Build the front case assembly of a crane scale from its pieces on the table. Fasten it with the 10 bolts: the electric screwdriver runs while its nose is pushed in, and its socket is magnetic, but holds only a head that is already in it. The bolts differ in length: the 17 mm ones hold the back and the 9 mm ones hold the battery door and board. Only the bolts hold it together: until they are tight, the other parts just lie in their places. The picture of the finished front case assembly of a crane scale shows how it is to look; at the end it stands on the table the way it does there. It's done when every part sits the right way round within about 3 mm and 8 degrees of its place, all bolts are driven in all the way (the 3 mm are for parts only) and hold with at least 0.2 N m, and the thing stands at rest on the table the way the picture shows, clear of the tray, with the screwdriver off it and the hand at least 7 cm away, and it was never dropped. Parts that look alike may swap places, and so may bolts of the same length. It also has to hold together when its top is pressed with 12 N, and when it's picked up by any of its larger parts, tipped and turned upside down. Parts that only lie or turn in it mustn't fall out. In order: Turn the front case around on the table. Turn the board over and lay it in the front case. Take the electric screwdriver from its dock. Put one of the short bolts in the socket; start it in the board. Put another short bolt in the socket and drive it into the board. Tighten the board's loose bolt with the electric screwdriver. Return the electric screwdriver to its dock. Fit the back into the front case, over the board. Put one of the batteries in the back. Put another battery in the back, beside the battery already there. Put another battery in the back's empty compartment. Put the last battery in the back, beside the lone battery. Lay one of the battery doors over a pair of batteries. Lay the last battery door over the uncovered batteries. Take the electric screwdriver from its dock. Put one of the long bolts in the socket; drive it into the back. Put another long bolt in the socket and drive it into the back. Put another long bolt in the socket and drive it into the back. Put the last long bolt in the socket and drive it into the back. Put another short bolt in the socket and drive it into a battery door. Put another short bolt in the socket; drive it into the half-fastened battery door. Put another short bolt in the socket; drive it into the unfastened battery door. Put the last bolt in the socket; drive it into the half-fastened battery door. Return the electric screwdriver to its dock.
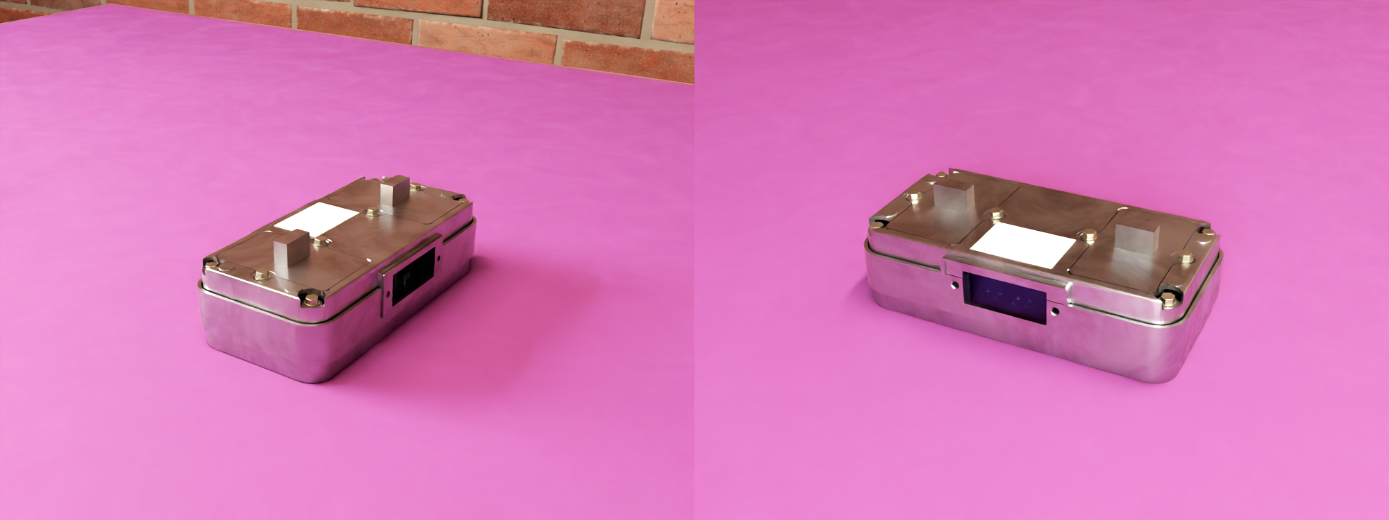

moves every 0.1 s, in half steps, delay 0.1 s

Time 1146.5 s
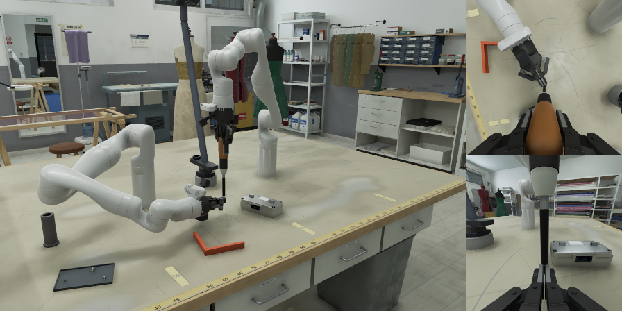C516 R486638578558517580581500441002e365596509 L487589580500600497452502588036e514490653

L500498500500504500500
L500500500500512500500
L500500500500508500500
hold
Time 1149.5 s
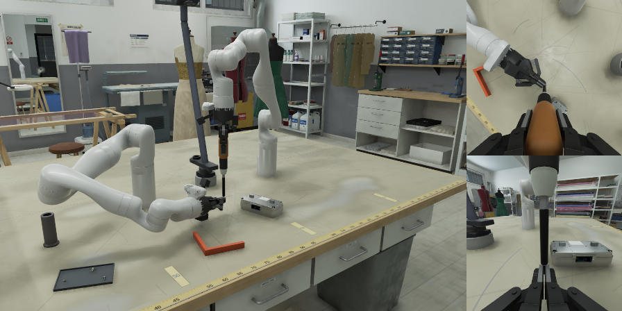C516 R486638578558517580581500441002e365596509 L487589580498600498500502600036e518490652

L501500498499536502500
L500498500500536500500
L500498500500536500500
L500500500498536499500
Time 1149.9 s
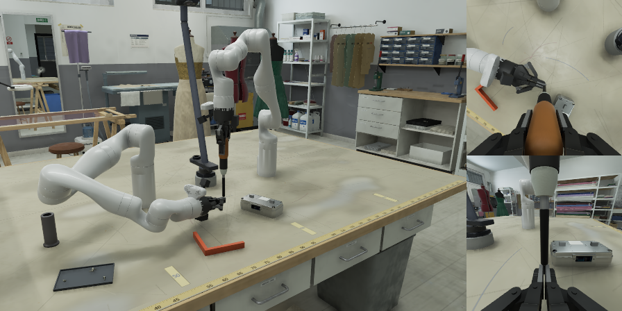C516 R486638578558517580581500441002e365596509 L486589580498600499531502595036e520490651

L501500498499536502500
L500498500500536500500
L500498500500532500500
L499500502500512500500
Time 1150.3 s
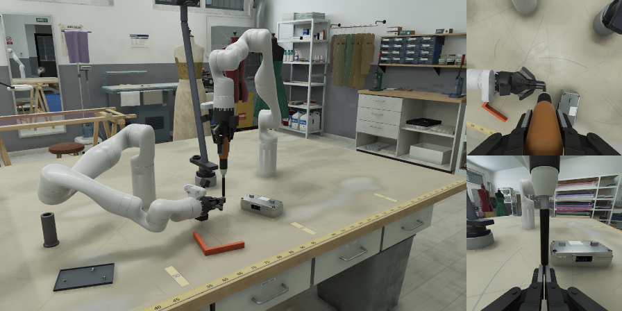C516 R486638578558517580581500441002e365596509 L487589580498600499555502583036e522490650

L502500501500492500500
L500500500500488500500
L500500500
hold
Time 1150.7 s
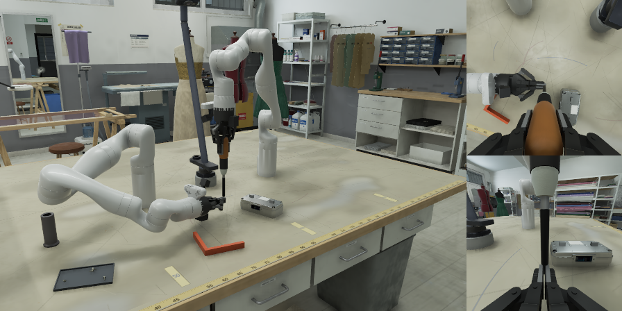C516 R486638578558517580581500441002e365596509 L487589580497600499553502584036e521490650

hold
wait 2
Le494500503
hold
hold
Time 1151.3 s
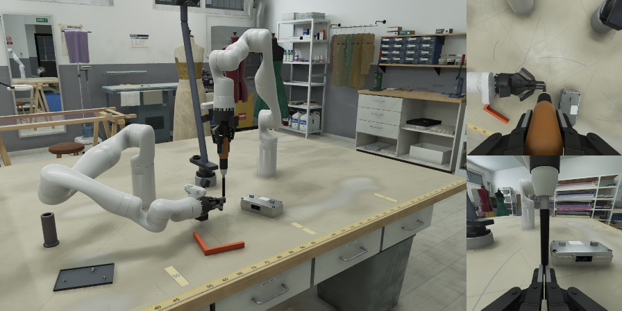C516 R486638578558517580581500441002e365596509 L487589580497600499553503585036e521490651

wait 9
L500498500
hold
L500496500
L502496501
hold
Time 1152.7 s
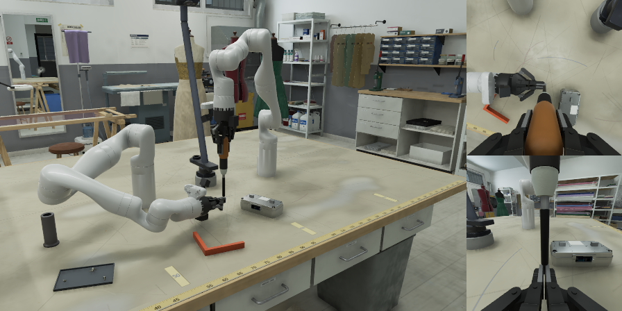C516 R486638578558517580581500441002e365596509 L487589580498600499553502584036e521490651

L500498500
L500500500
R500500500 L500502500500498500500
L499502502500484500500
L499500502500470500500
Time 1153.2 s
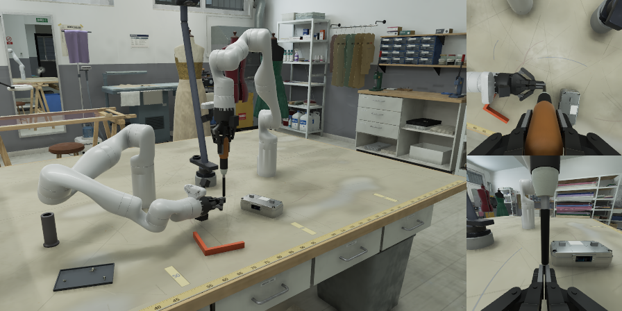C516 R486638578558517580581500441002e365596509 L487589581497600499552503586036e521490651

L499500502500466500500
L500500500500464500500
L498500499500464500500
L498500499500464500500
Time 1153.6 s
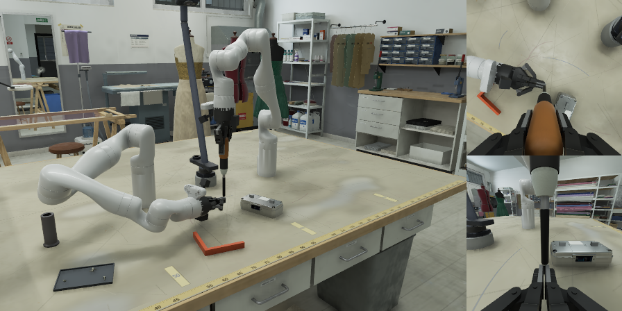C516 R486638578558517580581500441002e365596509 L487589581498600498527503596036e519490652

L498500499500464500500
L500500500500464500500
L500500500500464500500
L500500500500464500500
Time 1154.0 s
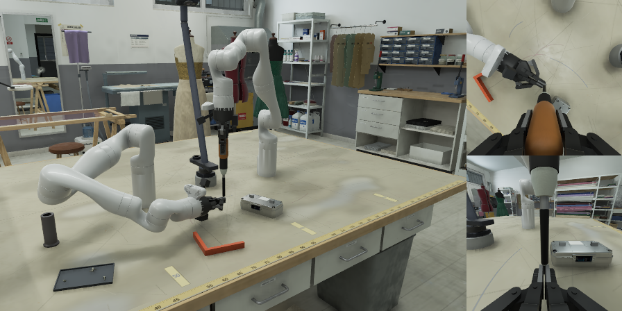C516 R486638578558517580581500441002e365596509 L487589580498600498504502600036e517490652

L499500502500464500500
L500500500500464500500
L500500500500464500500
L498500499500464500500
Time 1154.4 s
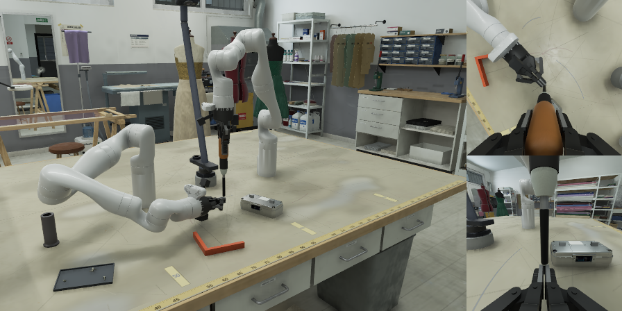C516 R486638578558517580581500441002e365596509 L487589580499600498473502596036e515490653

L498500499500464500500
L500500500500464500500
L500500500498472499500
L500500500500494500500
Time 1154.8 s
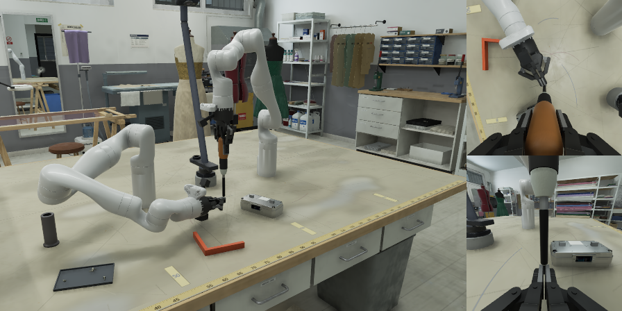C516 R486638578558517580581500441002e365596509 L487589580500600497449502586036e513490654

L501500498500512500500
hold
hold
hold
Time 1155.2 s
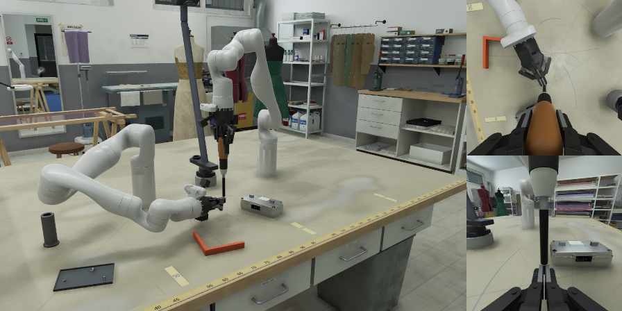C516 R486638578558517580581500441002e365596509 L487589580500600498452502587036e513490654

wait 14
L500500500500502500500
L500500500500514500500
L500500500498528499500
L500500500498534499500
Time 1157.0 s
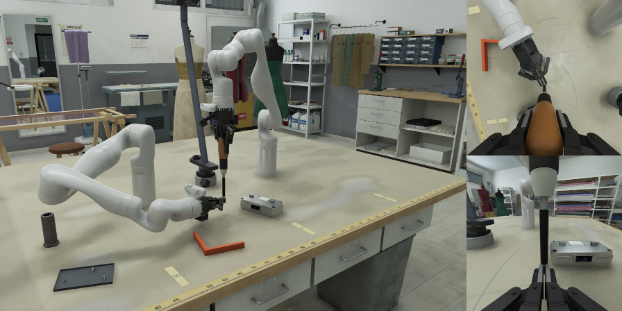C516 R486638578558517580581500441002e365596509 L487589580500600498461502592036e514490653

L502500501500536500500
L503500499500536500500
L502500501500536500500
L500500500498536499500
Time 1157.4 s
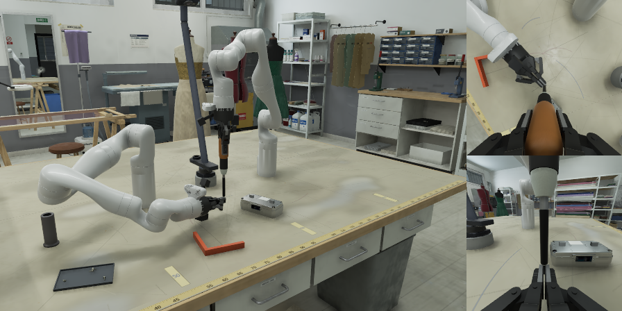C516 R486638578558517580581500441002e365596509 L487589580499600498487502599036e516490653

L500500500498536499500
L501500498500536500500
L501500498500536500500
L500500500498536499500
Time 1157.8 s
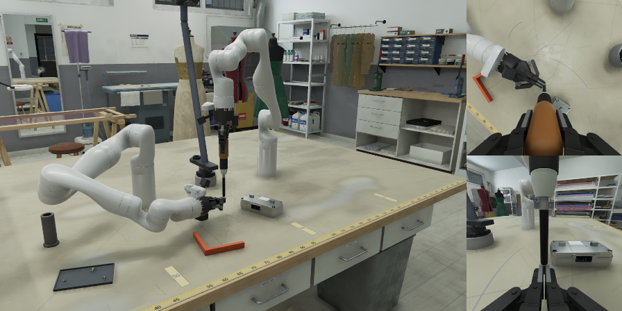C516 R486638578558517580581500441002e365596509 L487589580498600498515502599036e518490652

L500498500498536499500
L501496498500536500500
L501498498500536500500
L500498500497536501500
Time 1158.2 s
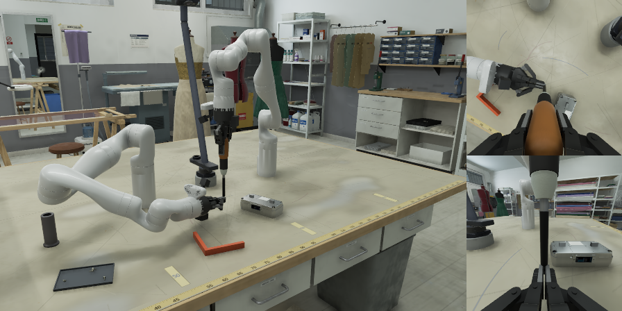C516 R486638578558517580581500441002e365596509 L487589581498600499541502591036e520490651

L500496500498536499500
L501496498500532500500
L501498498500510500500
L502498501500490500500
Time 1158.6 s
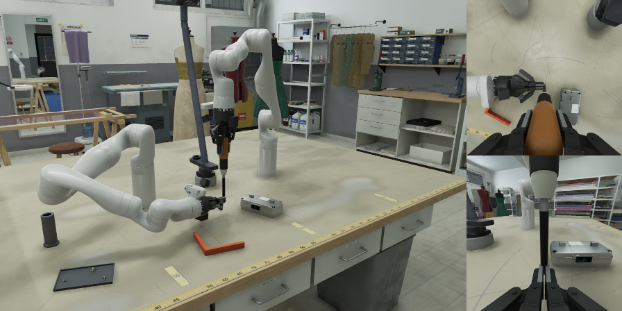C516 R486638578558517580581500441002e365596509 L487589581497600499558502582036e521490650

L499498502498488499500
hold
hold
hold
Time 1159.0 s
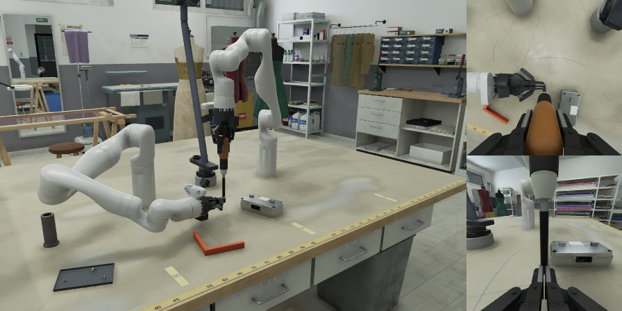C516 R486638578558517580581500441002e365596509 L487589581497600499553503584036e521490651

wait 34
R500500500500500500503
hold
hold
hold
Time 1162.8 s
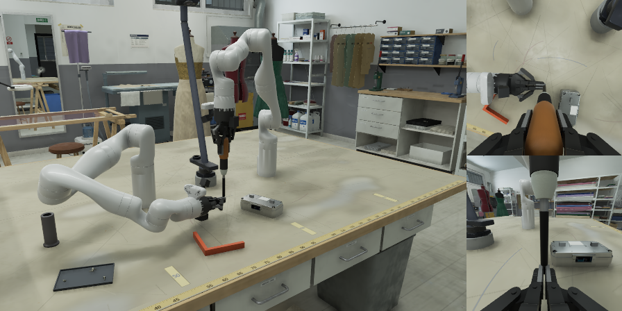C516 R486638578558517580581500441008e365596509 L487589581497600499553503585036e521490651

hold
hold
hold
hold
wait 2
